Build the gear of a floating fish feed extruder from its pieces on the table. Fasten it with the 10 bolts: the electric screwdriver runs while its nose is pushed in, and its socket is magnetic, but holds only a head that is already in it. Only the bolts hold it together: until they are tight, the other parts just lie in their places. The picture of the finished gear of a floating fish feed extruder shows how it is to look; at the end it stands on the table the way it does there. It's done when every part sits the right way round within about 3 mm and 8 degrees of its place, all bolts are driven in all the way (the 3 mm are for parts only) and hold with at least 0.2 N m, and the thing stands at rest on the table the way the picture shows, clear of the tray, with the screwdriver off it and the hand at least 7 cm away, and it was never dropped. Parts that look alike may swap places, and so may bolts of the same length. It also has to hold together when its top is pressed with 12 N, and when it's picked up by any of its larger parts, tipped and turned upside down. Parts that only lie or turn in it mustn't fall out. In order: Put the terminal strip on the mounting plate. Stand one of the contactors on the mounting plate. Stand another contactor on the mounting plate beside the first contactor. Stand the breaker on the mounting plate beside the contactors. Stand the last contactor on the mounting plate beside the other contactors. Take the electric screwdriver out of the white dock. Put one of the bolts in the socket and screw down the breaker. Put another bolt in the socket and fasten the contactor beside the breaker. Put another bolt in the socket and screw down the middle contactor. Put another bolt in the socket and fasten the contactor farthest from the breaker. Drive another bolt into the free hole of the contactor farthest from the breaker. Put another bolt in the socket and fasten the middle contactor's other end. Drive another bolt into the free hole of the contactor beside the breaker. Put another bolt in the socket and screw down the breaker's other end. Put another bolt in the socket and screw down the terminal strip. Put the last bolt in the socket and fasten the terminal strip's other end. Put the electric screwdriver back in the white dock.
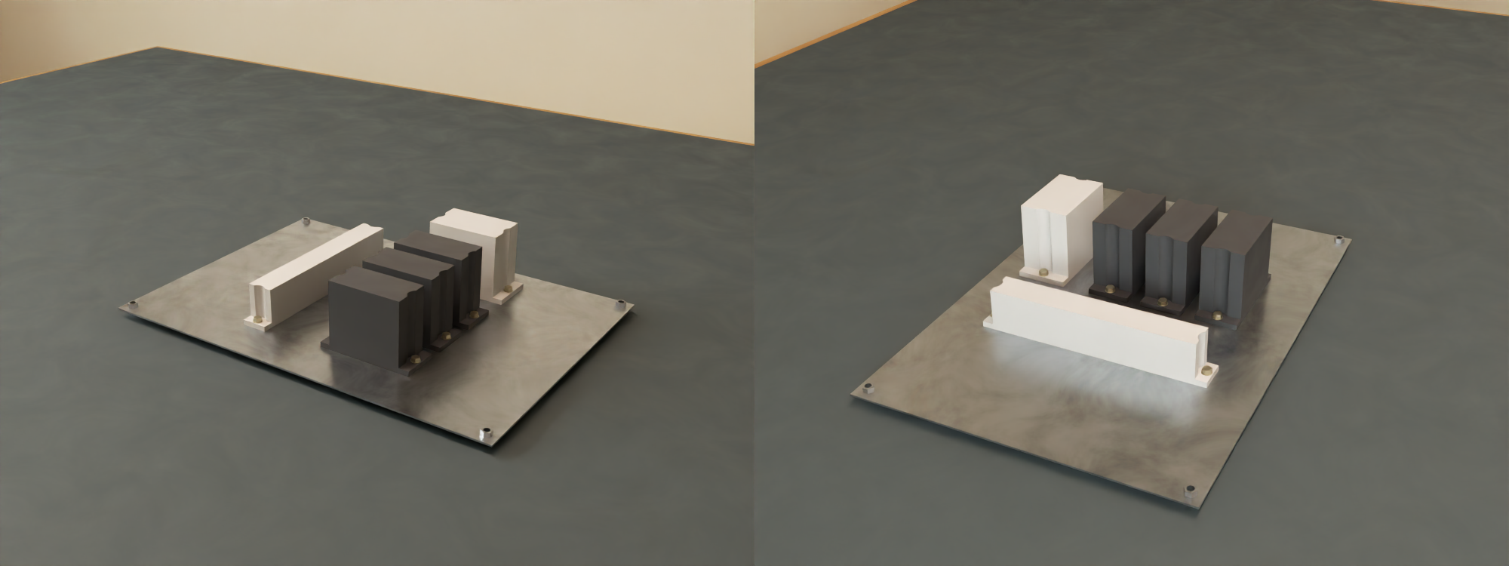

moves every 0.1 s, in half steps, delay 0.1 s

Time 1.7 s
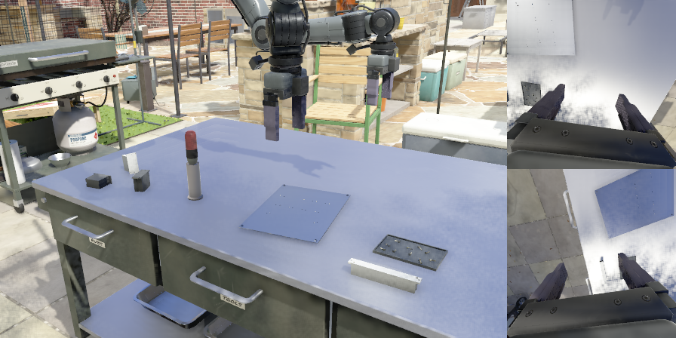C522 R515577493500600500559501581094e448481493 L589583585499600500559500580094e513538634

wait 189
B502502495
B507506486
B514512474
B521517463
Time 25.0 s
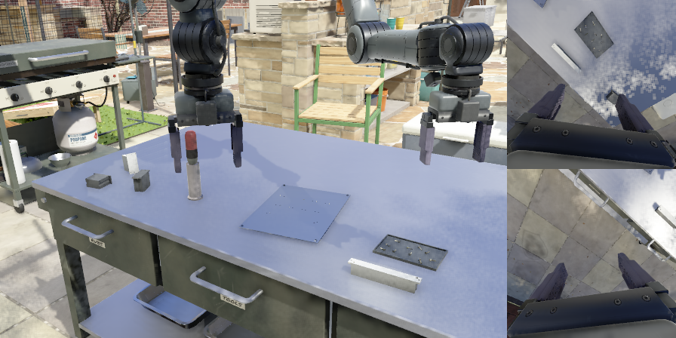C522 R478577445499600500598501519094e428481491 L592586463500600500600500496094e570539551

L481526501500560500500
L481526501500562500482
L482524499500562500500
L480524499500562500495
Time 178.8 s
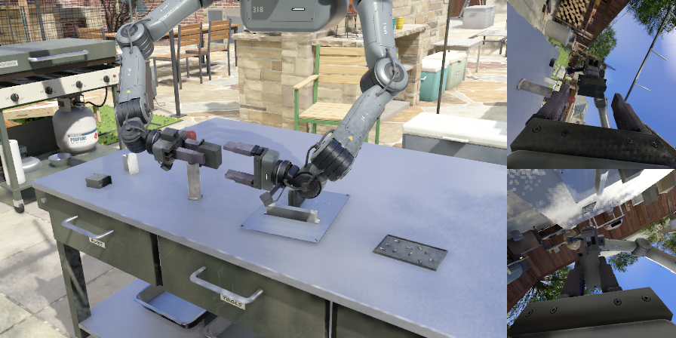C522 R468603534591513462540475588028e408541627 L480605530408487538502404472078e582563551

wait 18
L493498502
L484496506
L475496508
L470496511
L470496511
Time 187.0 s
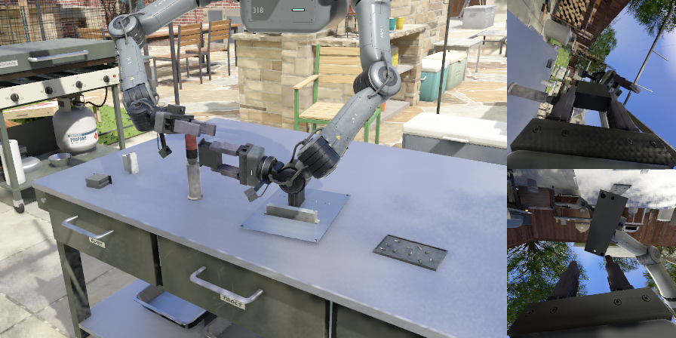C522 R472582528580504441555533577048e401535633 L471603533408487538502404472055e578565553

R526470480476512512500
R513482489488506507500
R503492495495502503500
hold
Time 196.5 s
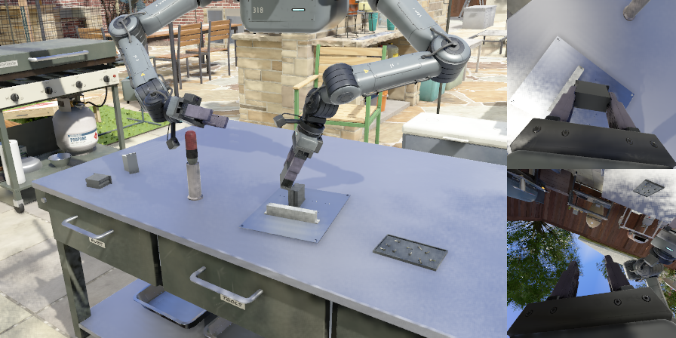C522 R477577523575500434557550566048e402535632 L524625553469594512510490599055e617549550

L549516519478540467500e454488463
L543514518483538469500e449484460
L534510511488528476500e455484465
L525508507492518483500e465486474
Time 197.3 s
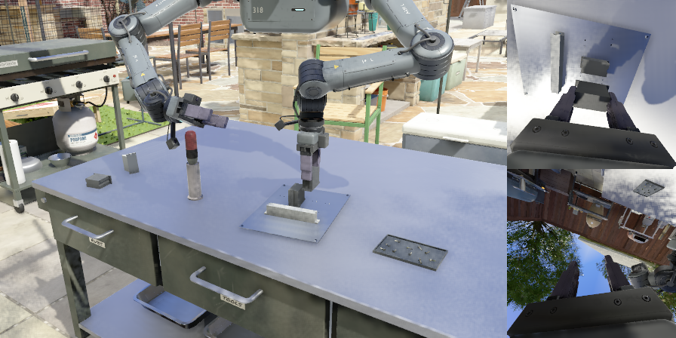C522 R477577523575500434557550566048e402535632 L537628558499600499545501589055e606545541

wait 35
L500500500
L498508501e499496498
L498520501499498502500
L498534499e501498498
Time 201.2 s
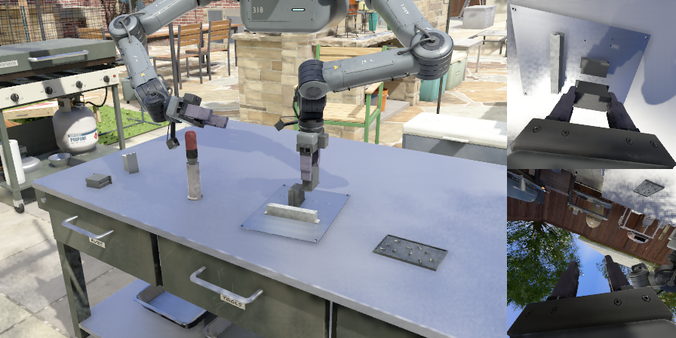C522 R477576523575500434557550566048e402535632 L536630558499600499544501590055e605545541

L500544500
L498540499
L498532499
L498524499
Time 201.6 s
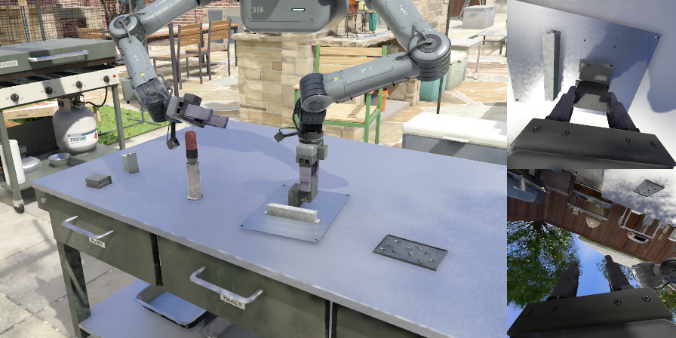C522 R477577523575500434557550566048e402535632 L536639558499600499544501590055e605547542

L498518499
L500510500
hold
hold
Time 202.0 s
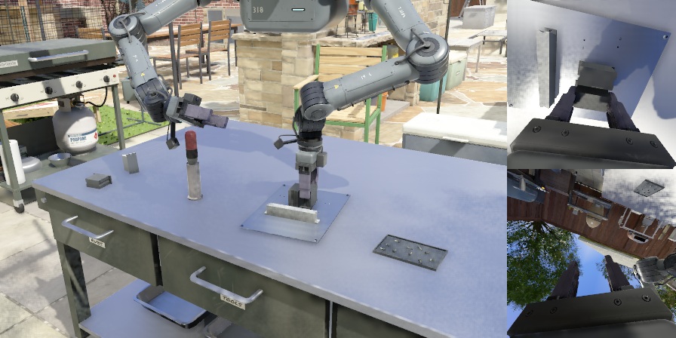C522 R477577523575500434557550566048e402535632 L536642558498600499544501590055e605548542

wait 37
L500502500
L499506502
L499506502
L499504502
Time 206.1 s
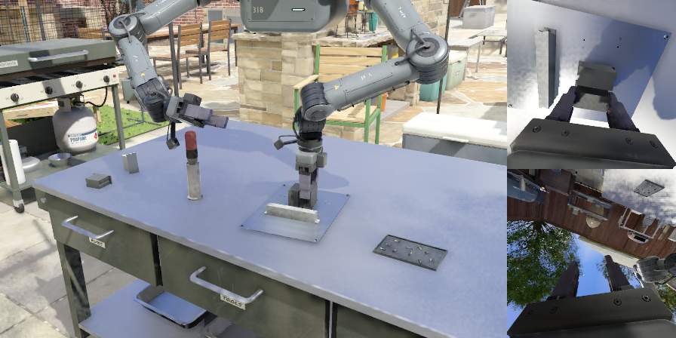C522 R477577523575500434557550566048e402535632 L536643558499600499544501590055e604548542

L500504500
L500504500
L500504500
hold
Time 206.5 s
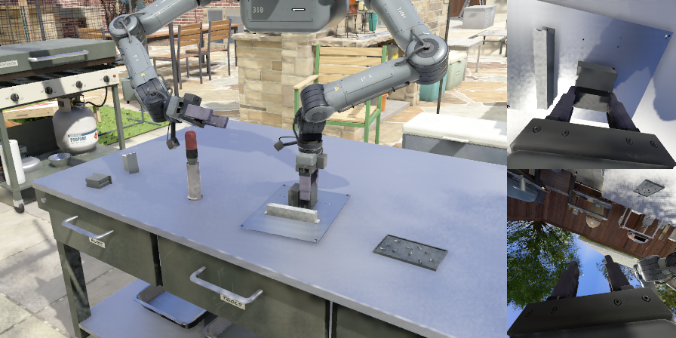C522 R477577523575500434557550566048e402535632 L536643558499600500544501590055e604548542

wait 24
L500502500
L500500500500500500516
hold
hold
hold
hold
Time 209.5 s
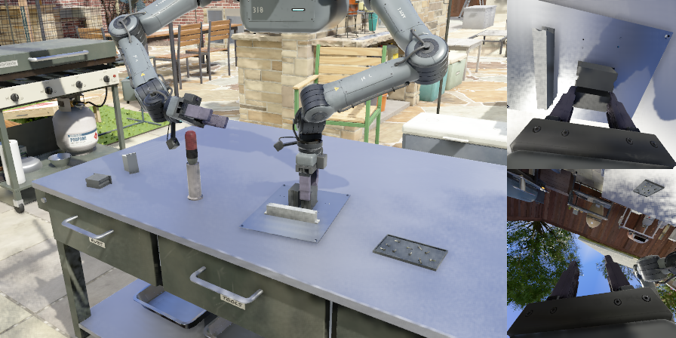C522 R477577523575500434557550566048e402535632 L536643558499600500544501590059e604548542

hold
L500492500
L498480499
L500464500
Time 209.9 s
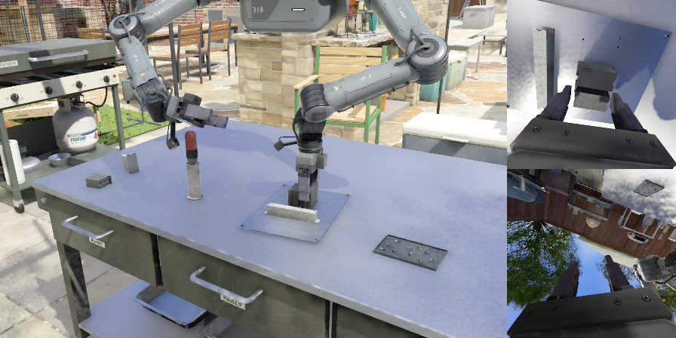C522 R477577524575500434557550566048e402535632 L536642558499600500544501590071e604548542

L501452502e502478484
L502452501e497470479
L501462498
L500478500e493484486
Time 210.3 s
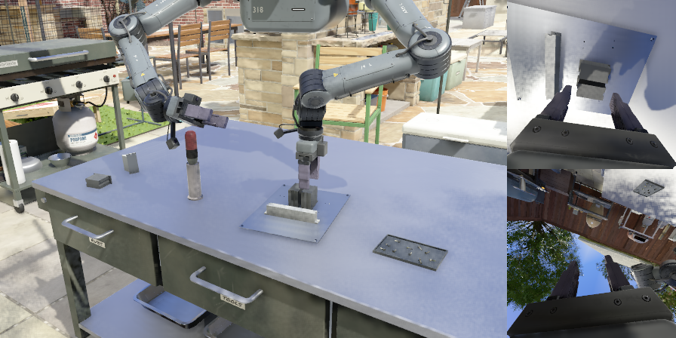C522 R477576523575500434557550566048e402535632 L536632558498600499544501590071e604543538

L500492500
hold
hold
hold
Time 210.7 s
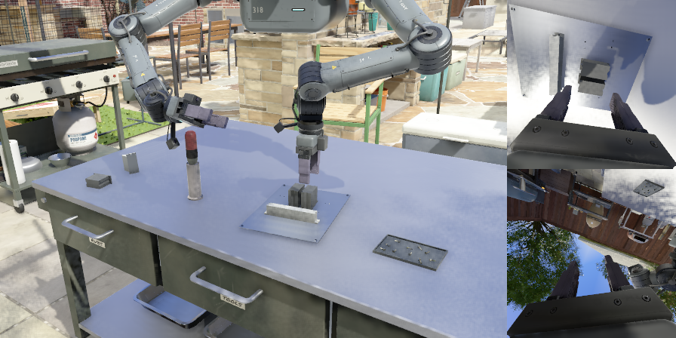C522 R477577523575500434557550566048e402535632 L536630558499600500544501590071e604541537

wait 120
R499500502
R493506513500498508500
R482512528499498518505
R467516545496494530500
R457524561497490543503
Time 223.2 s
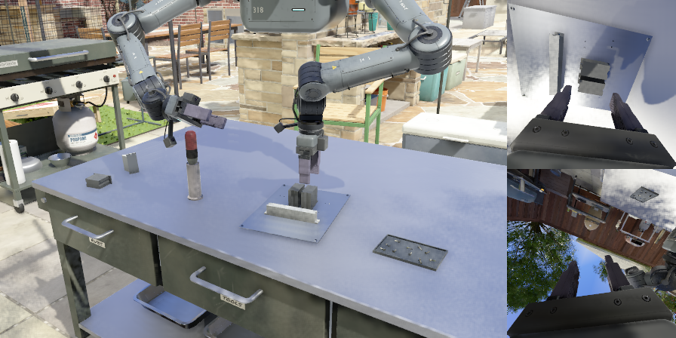C522 R474578528576507435551555566048e398530636 L536630558499600500544501590071e604541537

R452528570497486549500
R451528576496482553500e466422536
R448528579496478553500 L500500500
R444528580497476551500
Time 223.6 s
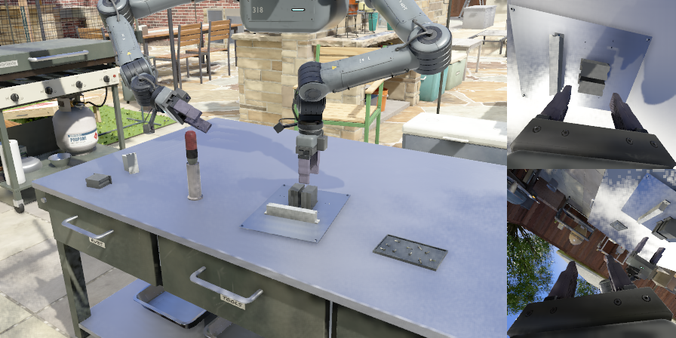C522 R463584544575535443518571568053e390514645 L536630558499600500544501590071e604542537

R444530580499474551503
R444532578499472549504
R444532578500468548500e492462531
R444532580502466546500e493476533
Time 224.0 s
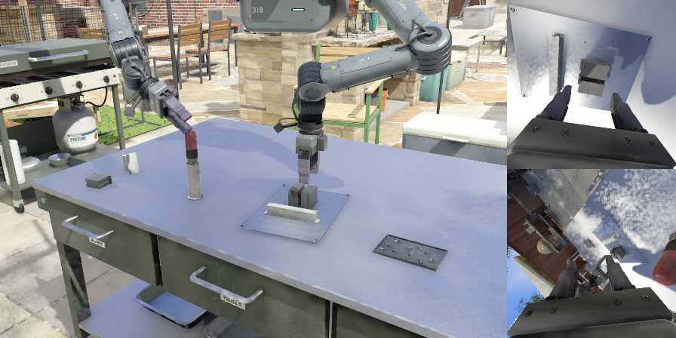C522 R451591562566561457477572566051e387503653 L536630558499600500544501590071e604541537

R440532579503464544500
R438534579505462543500e498488522
R438536577506460541500
R442538578509458537500e499498510
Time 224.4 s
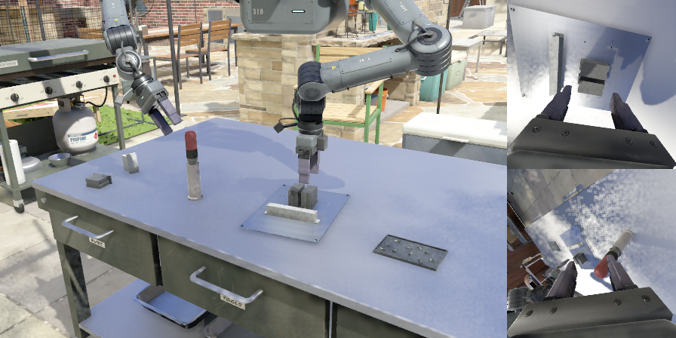C522 R437598579552582475438556555055e386500659 L536630558499600500544501590071e604542537

R442538580511458536500 Le499492502
R442538580512458534503e499500502 Le501484504
R443538576512458532500 Le500480508
R441540575515458531500e501512496 Le502484509
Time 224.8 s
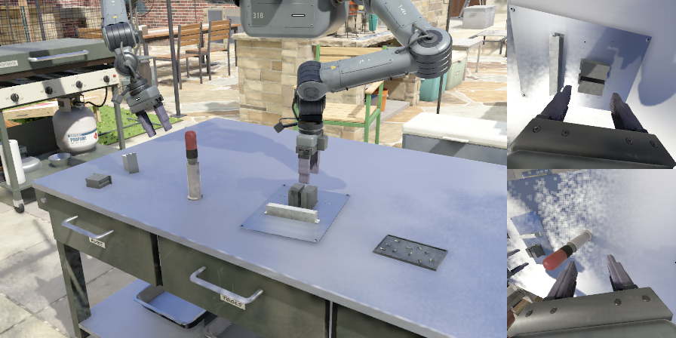C522 R425606597533594495412533534055e386500661 L536630558499600500544501590071e604544536

R441540575518456527500 Le502484509
R441540573518456525500e503520490 Le502484509
R440538571519458524500 Le502484509
R441538573523458523500 Le502482509
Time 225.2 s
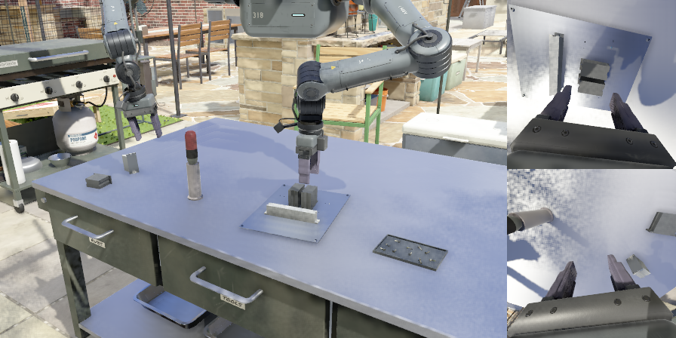C522 R412615613512598515401511505058e386503660 L536630558499600500544501590071e603544536

R441540573523458521500e505518474 Le502482509
R442542572524458519500e506532485 Le502482509
R443540574528458518500 Le502482509
R446536571529460516500 Le502482509
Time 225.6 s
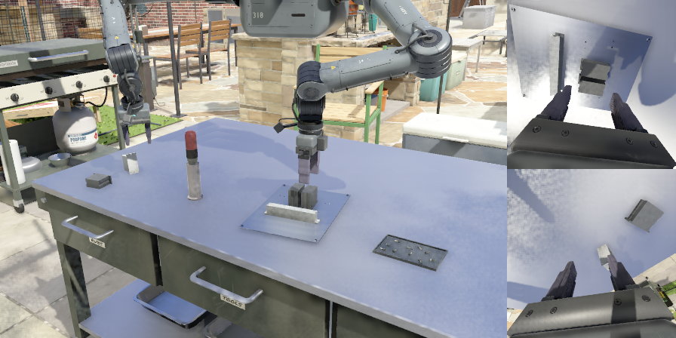C522 R399624630490594533404499474058e387508655 L536630558499600500544501590071e603544536

R448532563527464513500e512528472 Le502482509
R453530560528468512500 Le502482509
R465524547523476508500 Le502482509
R478516529515484506500 Le502482509
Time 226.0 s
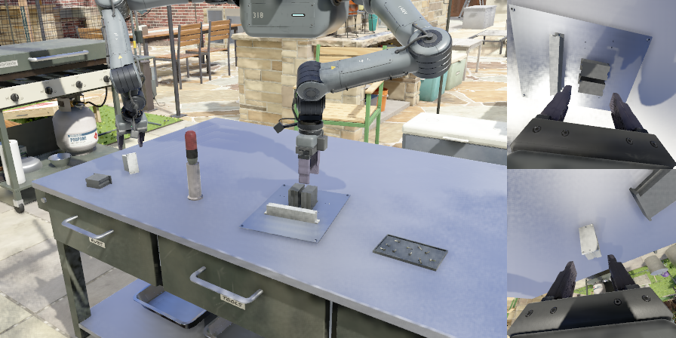C522 R388631644471583547414499449058e389514648 L536630558499600500544501590071e603544536

R490508514 Le502482509
R497502503502498501500 Le502482509
Le502482509
Le502482509
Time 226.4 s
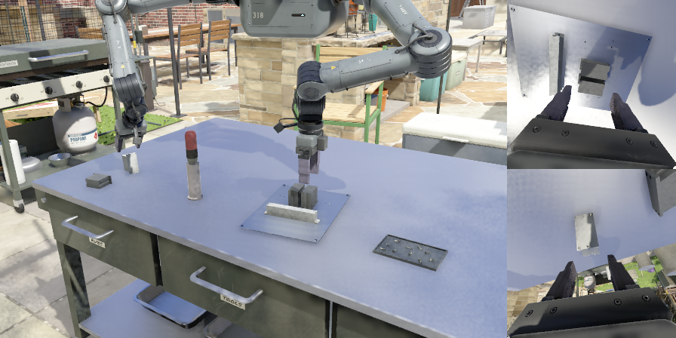C522 R386632647467581549417500444058e389515647 L536630558499600500544501590071e603544536

Le502482509
Le502482509
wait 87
R505502495493500496500e495498528
R509502490484500490500e489496559
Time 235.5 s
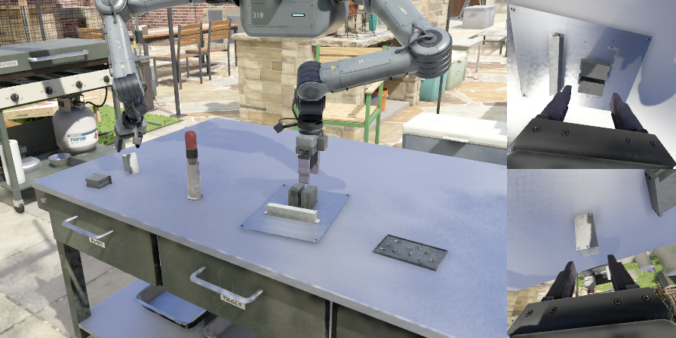C522 R386632646467581549417500444058e389515649 L536630558499600500544501590071e603543536

R512502487474500481500e488492592
R514502477465498476500e492492618
R515504473463498476500
R517510474463498476500
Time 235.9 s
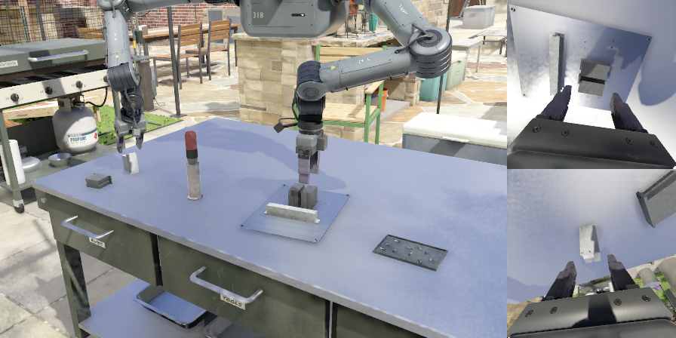C522 R389633642480593530417500444058e387513671 L536630558499600500544501590071e603544536

R511522482474500483500
R503536497
R498534499497500497500
R498524499498500499461
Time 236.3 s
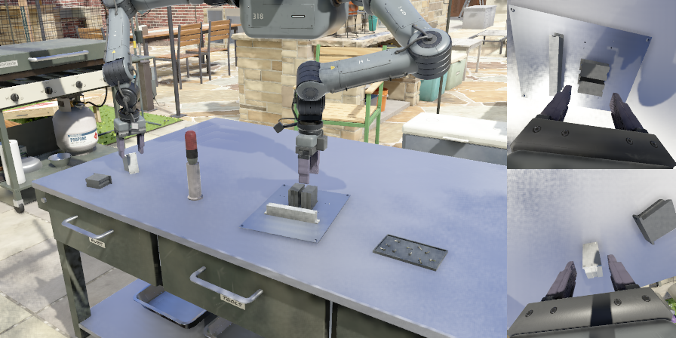C522 R391639640490598516418500443058e388514676 L536630558499600500544501590071e603544536

R498512501
hold
R500500500
hold
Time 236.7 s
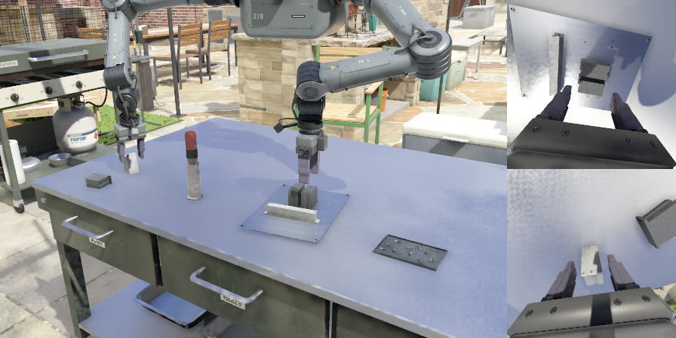C522 R390641640490598515417500444056e388515676 L536630558499600500544501590071e603544536

hold
hold
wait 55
R500498500
R500486500 L494494500499496502500
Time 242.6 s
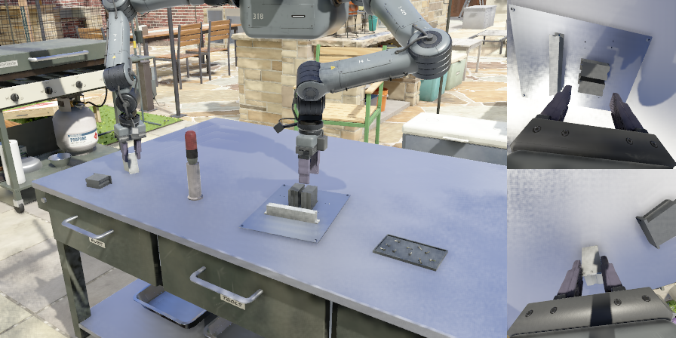C522 R390641640490598515417500443034e388515676 L536630558499600500544501590071e603544536

R500470500 L487486501501490504500e496484493
R501452498501502498500 L478474498500484506500e491472485
R503440490499504498500e505482535 L469464494502476509504e489468480
R513434483497512495500 L460456494503470511500e485462477
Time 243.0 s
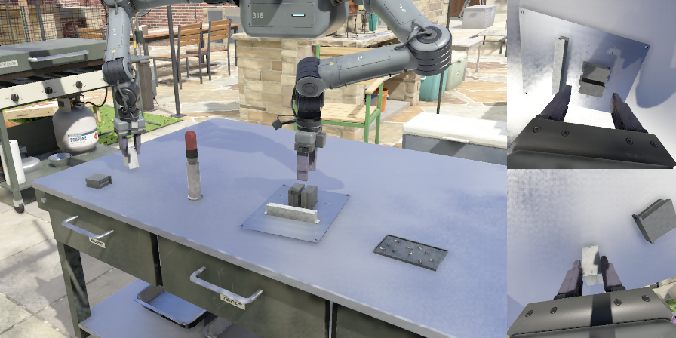C522 R391633639491599514417500444034e388511682 L532626558495600500534502594071e602539533

R525430478494522490500 L453448496505466514500e482456475
R535432460491532485500 L450446495507462514500
R545436448492542481500 L450446495509462515505e486470484
R550438443494548478500 L452446495509462513500
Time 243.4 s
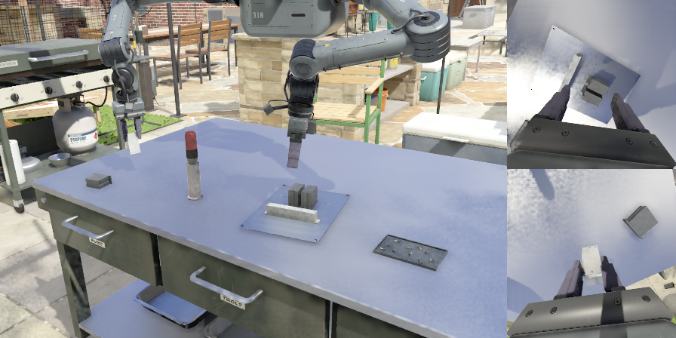C522 R397618632502599510408505462034e389508686 L522615557485599501507500600076e598531529

R554440444494550476500 L454446494509462513500
R554440444496550474500 L453446496511462513500
R557442443499550473500 L455444498513462514500
R558442439501548471500e496486484 L453442498513464514500
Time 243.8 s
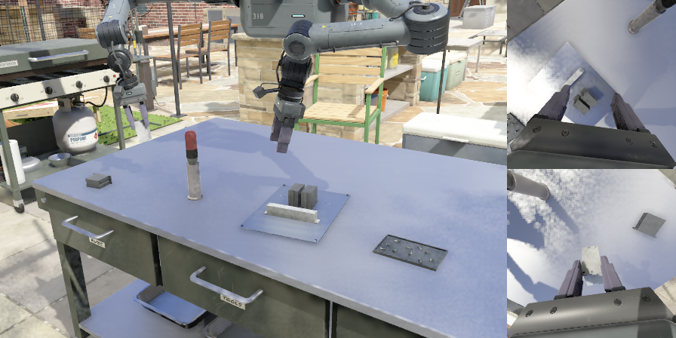C522 R409604620522597502403522499034e388506685 L512603556474597503478492597076e596528527

R558444439504548470500 L451442497513464514503
R556446438507550467500 L451444497515464514500
R556450436509550465500 L451446497515464512500
R559454433511548466500 L452446495515464512500
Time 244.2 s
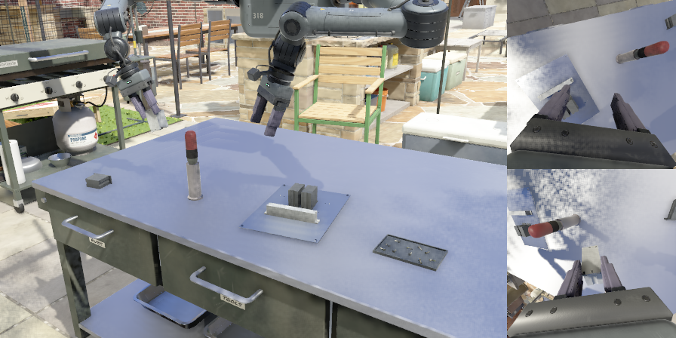C522 R421592606544590492417543536034e387505680 L501590556463593504453478586076e593525525

R560454431514548464500 L451444497517464513503e483482493
R559460435517546461500 L451446497519466513497
R558466437518544461500 L452446495519466513500
R557474434521542460500 L451446497522466512500
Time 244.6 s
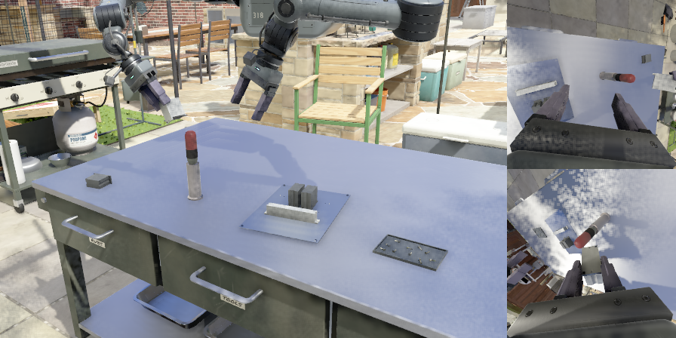C522 R435582591563576483450556566034e387506674 L490578555453588505435462566077e589522524

R557480432521540458500 L452446495522468512500
R555484432524536457500 L460452496518472511500
R553488433528534458500 L468462498516478508500
R552488437530532456500 L476472498513484506500
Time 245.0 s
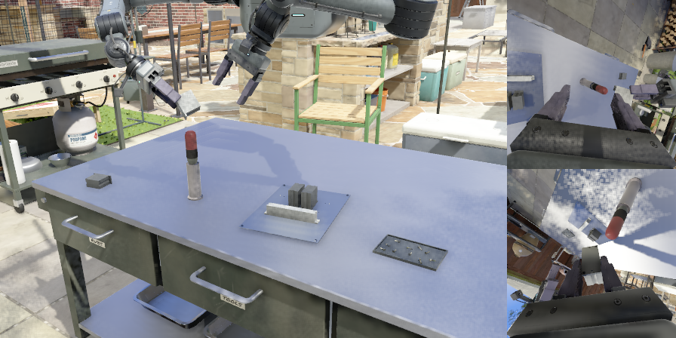C522 R447578576578557475490551585034e387512665 L480566555445583506426448543076e585520524

R551488439528530456500e505536464 L484478500507490504504
R548490442528526456500 L491488502503494503500
R543490445530522458500
R534492457523516467500
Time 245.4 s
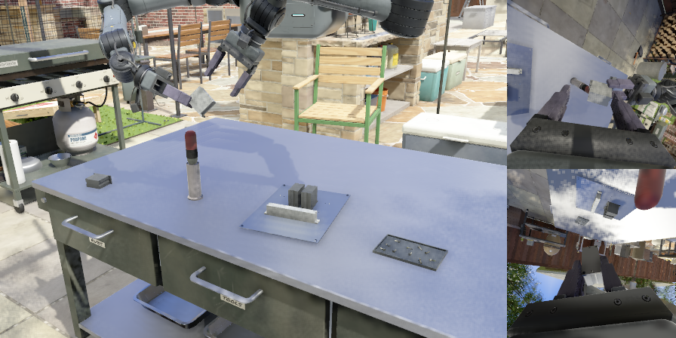C522 R458575563588536469522527594034e388521657 L477563555442581506425444534077e584520523

R524496471514510479500 L500500500500500500497
R512498487507506489500
hold
R500500500501502498500
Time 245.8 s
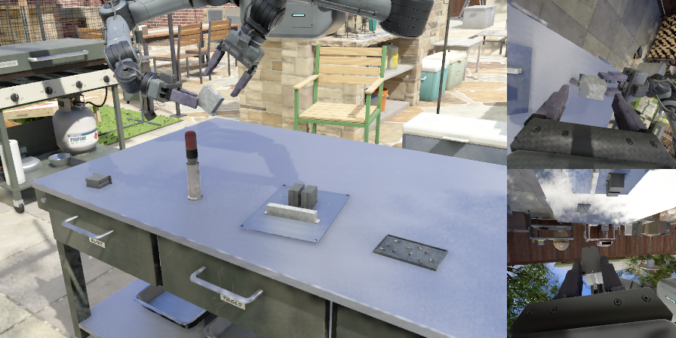C522 R463574558590527466531514594034e390525655 L477563555442581506425444534077e584520523

hold
hold
hold
hold
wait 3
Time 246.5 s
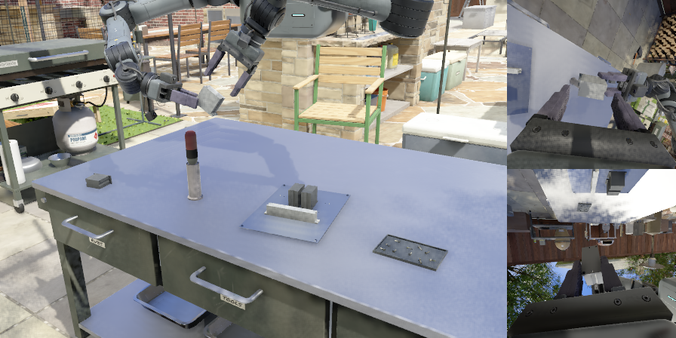C522 R463574558590526465532514594034e390525655 L477563555442581506425444534077e584520523

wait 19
L494508500500502500500
L485518502
L479524503499502502500
L478526505
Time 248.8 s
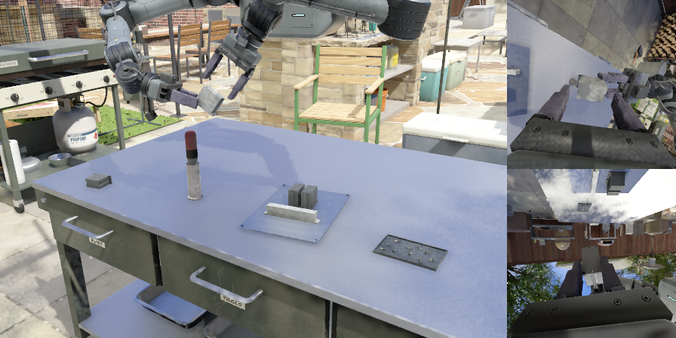C522 R463574558590526465532514594034e390525655 L474566555442581507426443535077e582522524

L481524503
L483524502
L489516501
hold
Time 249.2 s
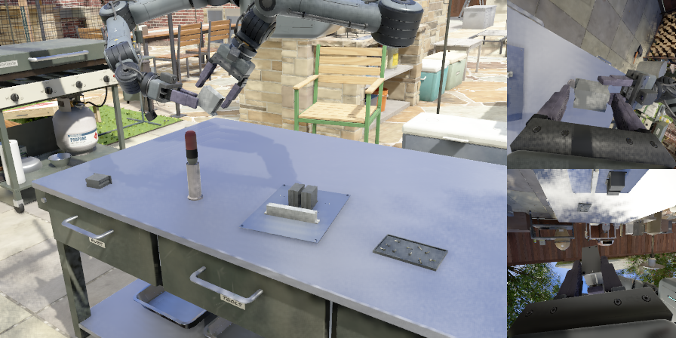C522 R463574558590526465532514594034e390525655 L471571556442581507426443535077e579525525

hold
L501500498500500500463
L500500500
hold
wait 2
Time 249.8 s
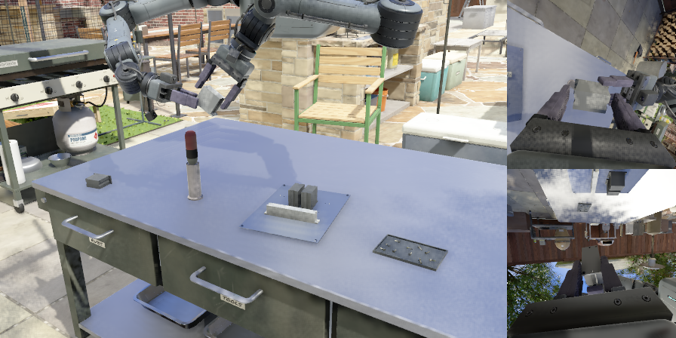C522 R463574558590526465532514594034e390525655 L471571556442581507426443535065e579525525

hold
L500500500
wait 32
R500500500500500500520
hold
hold
hold
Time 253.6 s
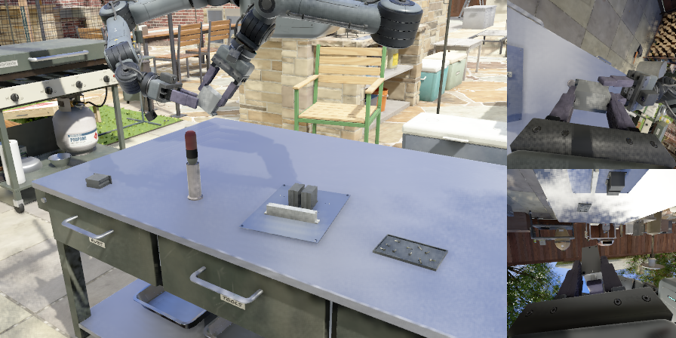C522 R463574558590526465532514594040e390525655 L471571555442581507426443535055e579525525

hold
hold
R493498502
R484494506
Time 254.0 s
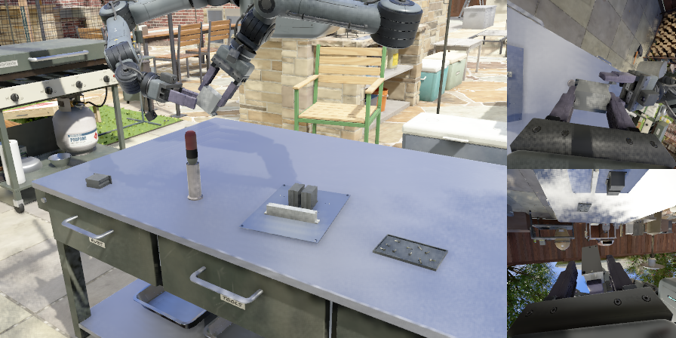C522 R462574558590526465532514594054e390525656 L471571555442581507426443535055e579525525

R465488514
R445484521
R448476517497498487500
R472464503491498464500
